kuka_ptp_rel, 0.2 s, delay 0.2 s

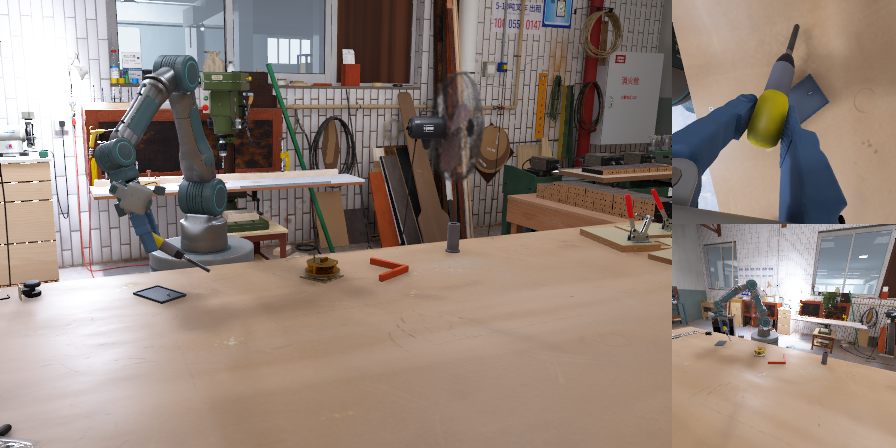R joints 41 14 114 23 57 61, 415 -227 115, 16 29 -95, 91 -42 2, 34. Torso joints 5. Base. Camera 2052 -472 534, -88 41 -22, 42 91 1

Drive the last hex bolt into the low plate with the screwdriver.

PTP_REL {A1 6.01, A2 0.43, A3 4.03, A4 7.10, A5 -3.82, A6 -1.55}
GRIP(0.0)
